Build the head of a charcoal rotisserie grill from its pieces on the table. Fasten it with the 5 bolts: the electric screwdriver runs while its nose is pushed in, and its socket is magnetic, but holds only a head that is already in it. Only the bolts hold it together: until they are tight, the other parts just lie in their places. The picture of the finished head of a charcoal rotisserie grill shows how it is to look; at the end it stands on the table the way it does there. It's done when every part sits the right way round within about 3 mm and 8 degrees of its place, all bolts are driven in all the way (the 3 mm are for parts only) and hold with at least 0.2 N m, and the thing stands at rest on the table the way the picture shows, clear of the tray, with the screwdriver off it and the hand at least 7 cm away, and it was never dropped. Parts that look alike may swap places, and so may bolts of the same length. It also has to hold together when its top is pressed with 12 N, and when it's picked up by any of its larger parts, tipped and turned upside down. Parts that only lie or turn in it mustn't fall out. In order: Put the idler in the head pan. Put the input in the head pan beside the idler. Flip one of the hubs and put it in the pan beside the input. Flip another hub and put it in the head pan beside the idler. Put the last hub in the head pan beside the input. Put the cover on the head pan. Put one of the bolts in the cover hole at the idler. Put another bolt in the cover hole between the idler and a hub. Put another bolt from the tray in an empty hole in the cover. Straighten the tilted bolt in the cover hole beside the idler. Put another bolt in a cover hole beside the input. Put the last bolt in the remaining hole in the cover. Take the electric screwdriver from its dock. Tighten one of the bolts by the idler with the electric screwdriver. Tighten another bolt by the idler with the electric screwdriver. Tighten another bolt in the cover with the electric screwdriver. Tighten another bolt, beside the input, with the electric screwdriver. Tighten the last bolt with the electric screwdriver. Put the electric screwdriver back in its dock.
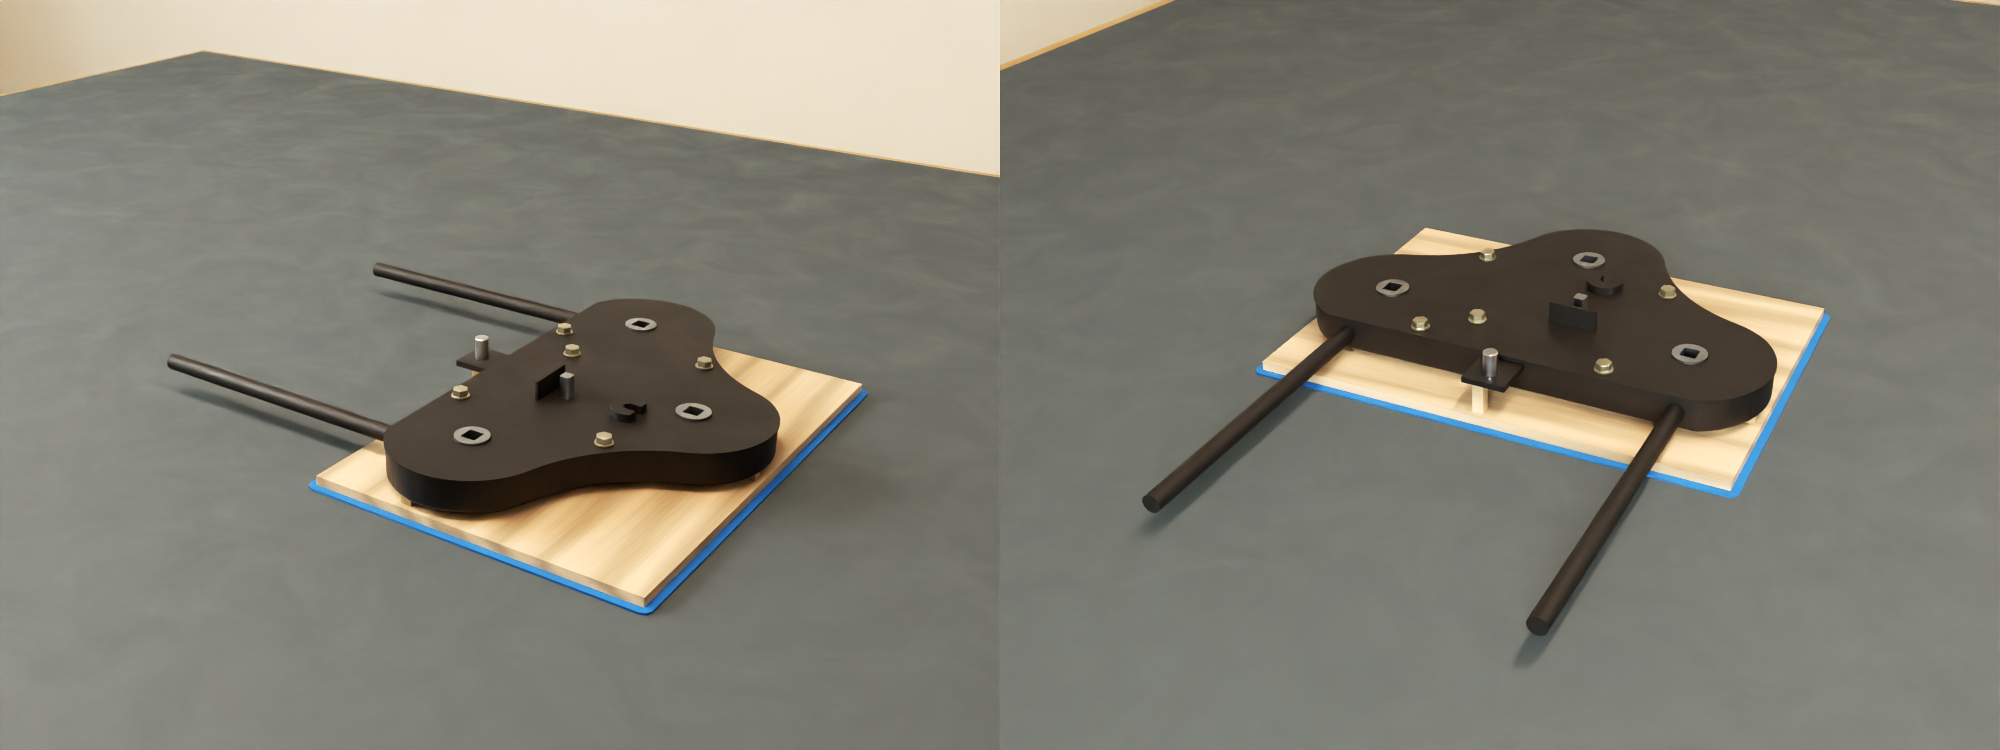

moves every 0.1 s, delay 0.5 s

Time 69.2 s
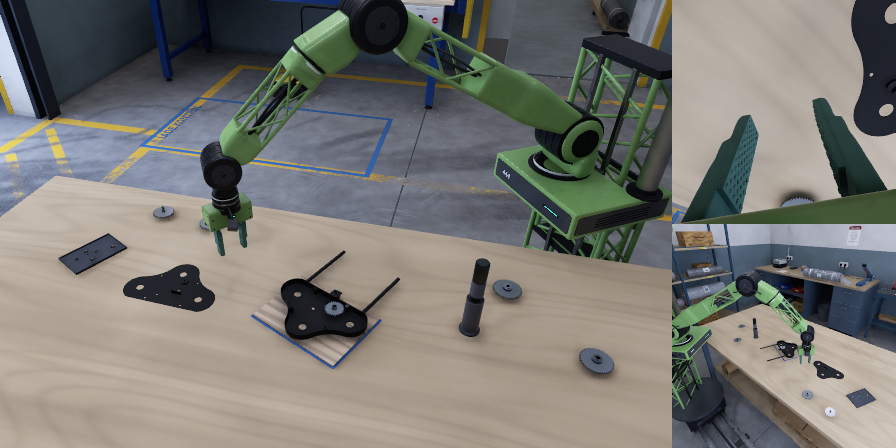C535 R429713524500600499416500446050e514575548

B522487494
B514492496
hold
hold
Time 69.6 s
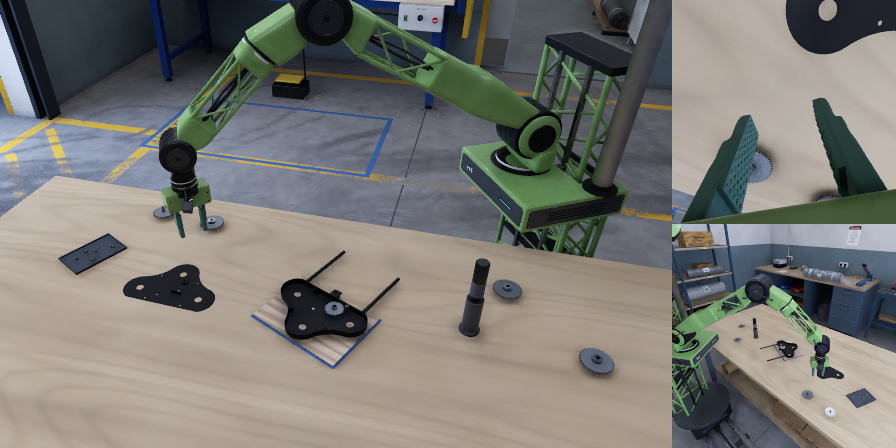C535 R400713543500600499414500450050e483575565

hold
hold
hold
hold
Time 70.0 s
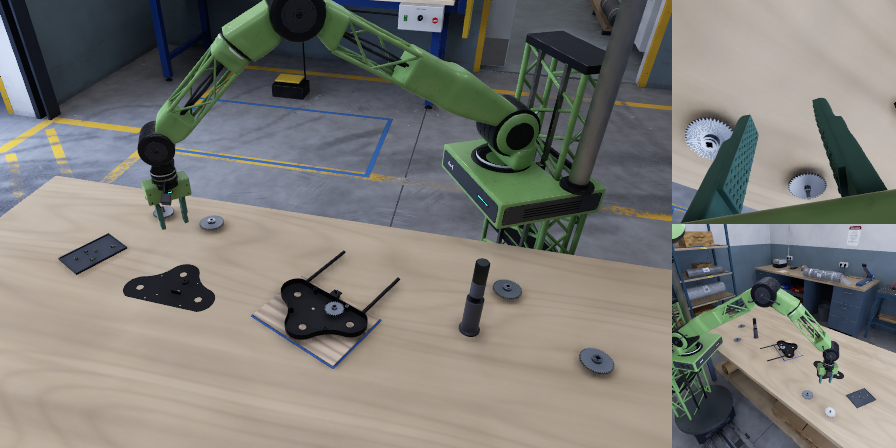C535 R389713550500600499413500451050e475575569

hold
hold
hold
hold
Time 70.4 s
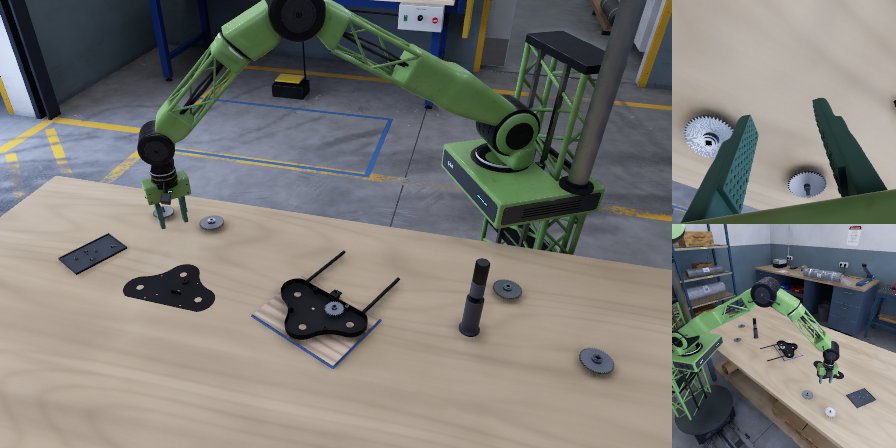C535 R389713550500600499413500451050e475575569

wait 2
R499500502500500500488
R497501506500501500500
R493502512
R489503519500502500500
R485503528500503500500
R481504536500504500500
R479505539500505500500
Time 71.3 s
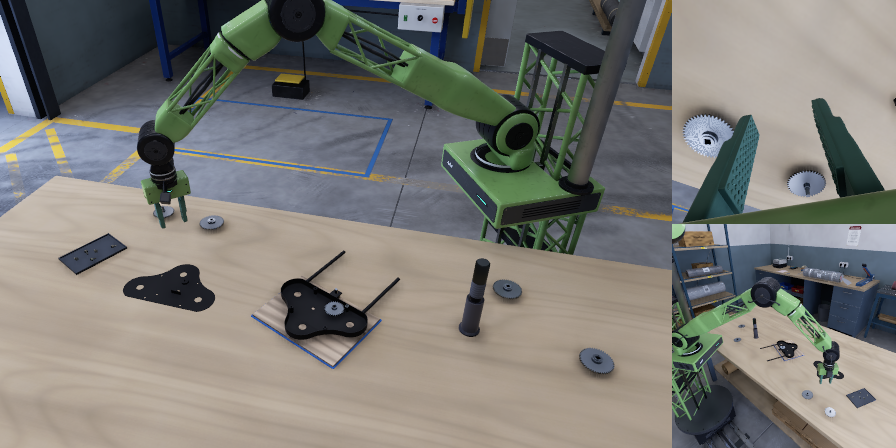C535 R389713551500600499413500452041e475575569

R478506539500505500500
R479506537500504501500
R481508534500504501500
R484508528500503500500
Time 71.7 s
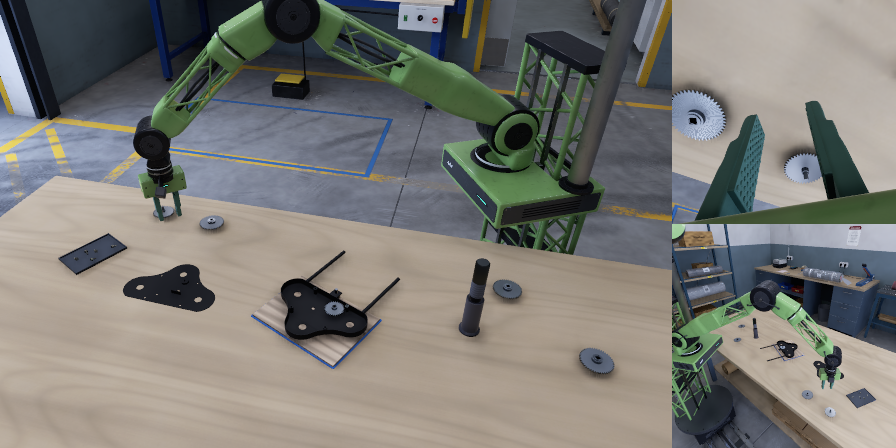C535 R383714561500600499411500455038e473578574

R489508520500503500500
R493508513
R497507506
R499504501
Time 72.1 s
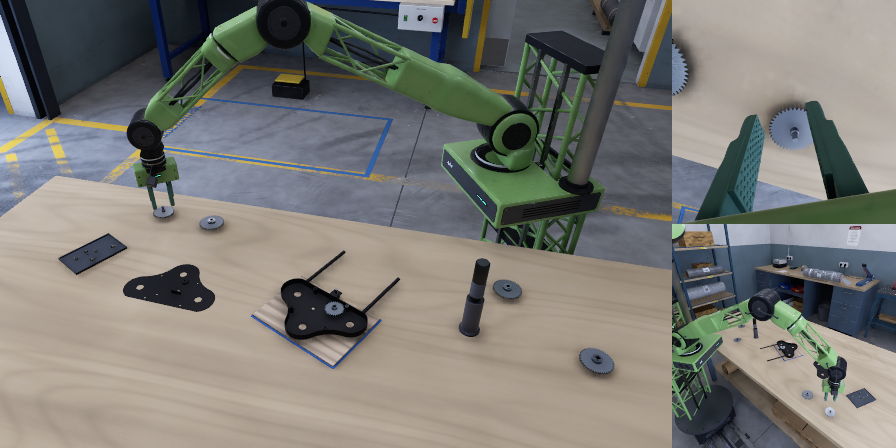C535 R374717577500600499408499461038e468584585

hold
hold
hold
hold
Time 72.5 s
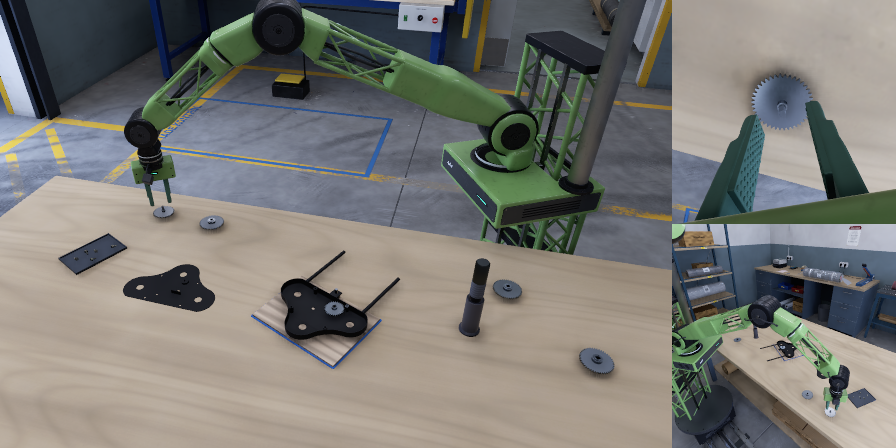C535 R370720586500600499406500465038e464590591

hold
hold
R500500500500501500500
hold
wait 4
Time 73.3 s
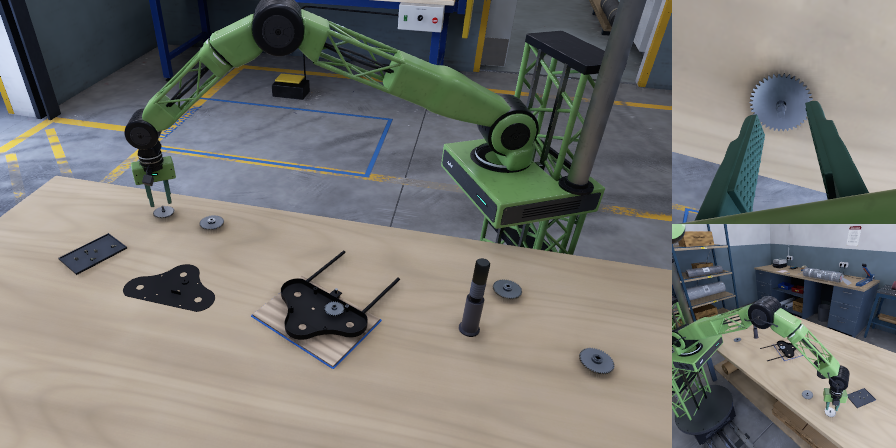C535 R370721585500600499406499465038e464591591

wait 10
R500500500500499500478
R500501500500496500500
R500502500500492500500
R501503500500487500500
R502504500500483500500
R502506500500485500500
R501509501500490500500
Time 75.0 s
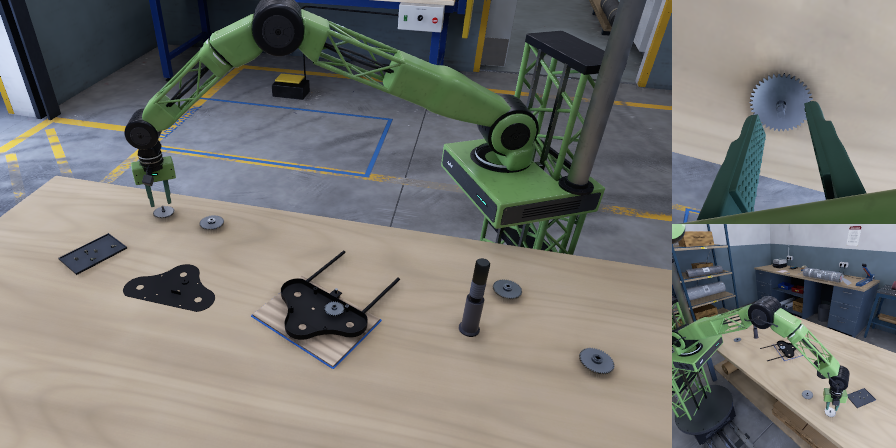C535 R370721586500600499407499464029e464591591

R500511501500495500500
R500512500
R500511500
R500508500
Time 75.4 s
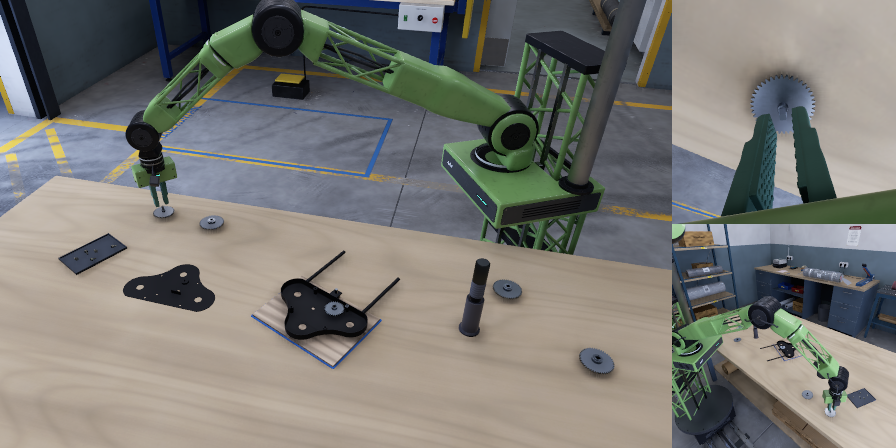C535 R370722586500600499416499445016e464591591

R500505500
hold
R500502500
R500502500500500500492
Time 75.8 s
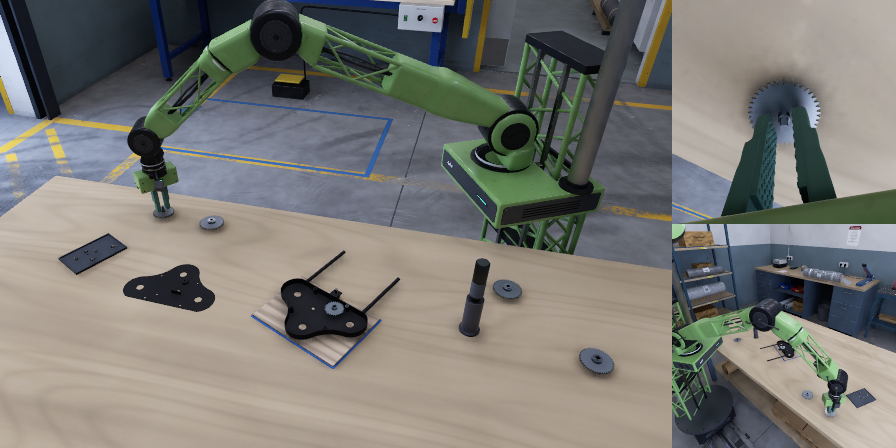C535 R371728586500600499420499440016e462594591

R500502500500500500492
R500502500500500500486
R500501500
hold
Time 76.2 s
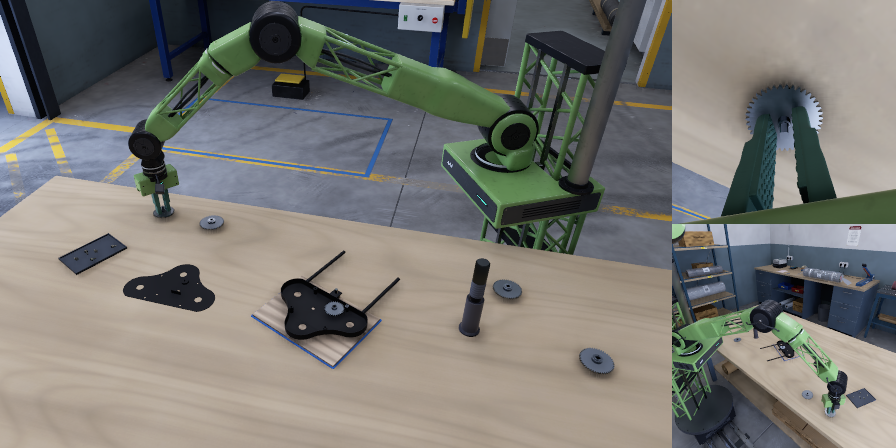C535 R370729586500600499420499440016e462595591

hold
hold
hold
hold
